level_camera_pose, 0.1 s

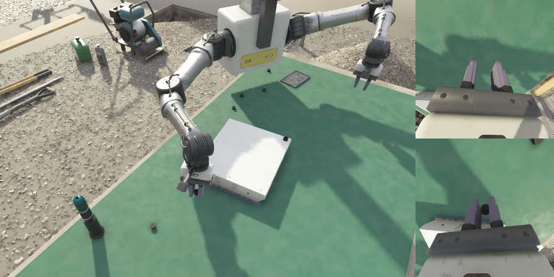R -41 775 539, -6 97 -25, -98 0 22, 18. L 678 727 1071, 0 100 0, 82 0 -57, 30. Base. Camera 878, 0 70 71, 100 1 0
R490694385494597475402500522018 L669682518500600500582500443030 B500500500

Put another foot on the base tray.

R503694385497597474401500511000
